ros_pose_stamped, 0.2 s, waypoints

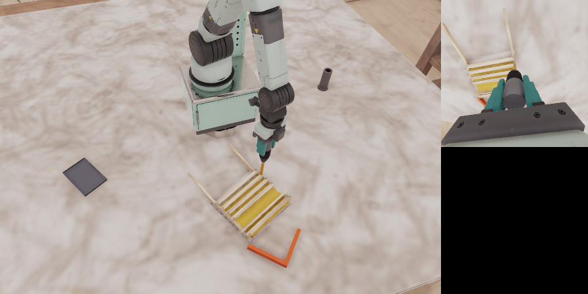R 327 54 195, -1 -1 -100, -44 90 0, 36. Camera 901 -280 1010, -59 19 -78, 30 95 0
pose: {position: {x: 0.3267, y: 0.0536, z: 0.1945}, orientation: {x: 0.223, y: -0.975, z: 0.002, w: 0.008}}
gripper: {position: 0.0359}

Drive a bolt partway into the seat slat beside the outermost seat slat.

pose: {position: {x: 0.3267, y: 0.0537, z: 0.1951}, orientation: {x: 0.223, y: -0.975, z: 0.001, w: 0.008}}
gripper: {position: 0.0002}
